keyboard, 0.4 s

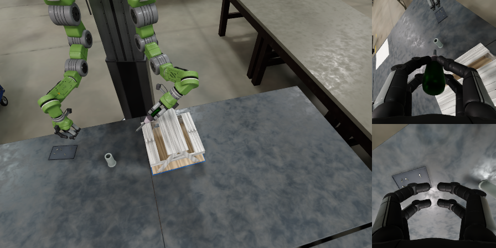R -636 1004 712, 0 100 -2, 99 0 -16, 11, tips 19 -14 131, 18 14 131, -18 13 131, -18 -13 131. L -158 815 702, -71 66 -26, 20 54 82, 9, tips 20 12 143, 18 -13 143, -18 -12 143, -18 13 143. Base. Camera 1909, 0 78 62, 100 0 0

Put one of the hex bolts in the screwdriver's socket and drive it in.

R> a39 f30 s14 q26 L> d64 s19 k6 e9 l17 x9
